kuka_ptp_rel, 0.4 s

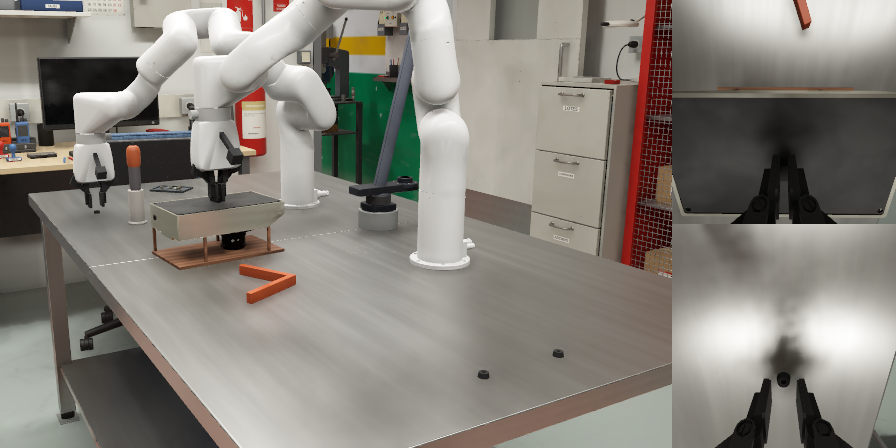R joints 23 42 -48 106 40 51 -135, 584 -513 43, 0 0 -100, 100 0 0, 25. L joints 33 9 6 121 -2 51 -44, 436 28 141, -1 2 -100, 100 9 -1, 7. Camera 983 1499 439, -48 -84 -23, -87 50 0

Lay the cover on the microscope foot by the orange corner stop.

L: PTP_REL {A1 0.02, A2 -0.37, A3 0.09, A4 0.86, A5 0.14, A6 -1.23, A7 0.04}
L: GRIP(0.0)
